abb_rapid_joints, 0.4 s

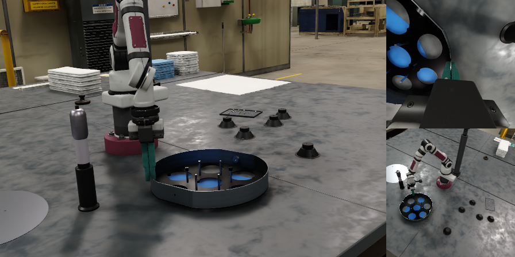R joints 27 37 115 -7 32 4, 324 -160 36, 1 1 -100, -64 -77 -1, 1. Camera 1169 -741 435, -73 63 -27, 66 75 -5
MoveAbsJ [26.6,36.8,115.4,-7.0,32.1,4.1], vmax, fine, tool0;
g_MoveTo 0.9;

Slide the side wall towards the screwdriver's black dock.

MoveAbsJ [30.4,36.0,116.7,-7.8,31.6,1.3], vmax, fine, tool0;
g_MoveTo 0.0;
